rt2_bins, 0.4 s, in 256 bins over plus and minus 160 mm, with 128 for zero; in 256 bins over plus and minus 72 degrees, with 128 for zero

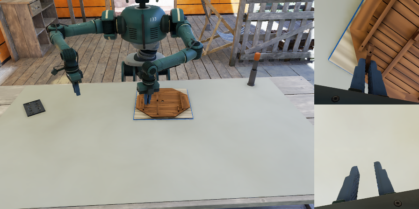R 481 -364 143, 0 0 -100, -87 -50 0, 28. L 496 8 74, -7 -9 -99, -32 95 -6, 7. Base. Camera 1610 23 793, -83 3 -55, 5 100 -1

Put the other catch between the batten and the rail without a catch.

0 128 128 128 128 128 128 190 132 128 112 136 122 97 255 128 128 128
